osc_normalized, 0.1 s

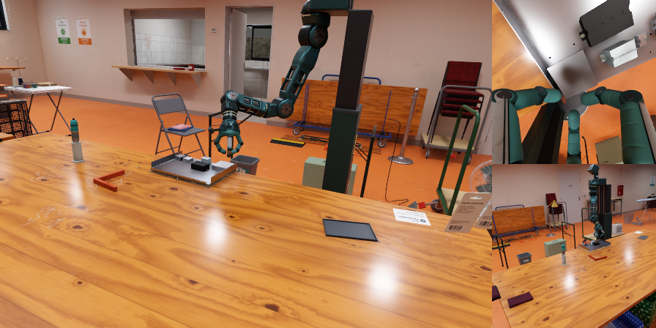R 321 336 76, 0 0 -100, 48 -88 1, 31, tips 0 -31 138, 18 10 136, -18 10 136. Base. Camera -241 1488 494, 36 -87 -34, -92 -40 5

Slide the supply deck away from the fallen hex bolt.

[0.000, 0.000, 0.000, 0.000, 0.000, 0.000, 0.69, 0.000, 0.008, -0.002, 0.000, 0.000, 0.000, 0.000, 0.000, 0.000, 0.000, 0.000, 0.000]
